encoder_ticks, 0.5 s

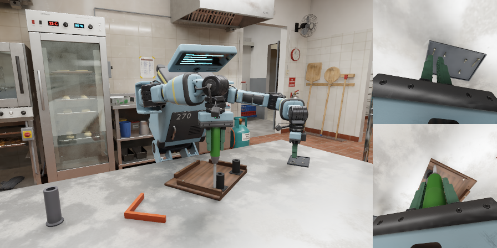R joints 126 19 -86 46 90 -97 48, 681 -220 192, 0 0 -100, -36 -93 0, 34. L joints 110 46 -85 81 83 -86 68, 589 316 48, 0 0 -100, -54 84 0, 10. Torso joints 355. Base. Camera 1323 -665 421, -87 45 -19, 46 89 -1
3485,2266,1067,2574,3069,939,2600,34,3300,2570,1079,2973,2994,1070,2822,10,355,0,0,2048

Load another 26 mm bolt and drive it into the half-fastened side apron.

3468,2266,1098,2575,3038,930,2599,24,3299,2569,1079,2971,2994,1070,2821,10,355,0,0,2048
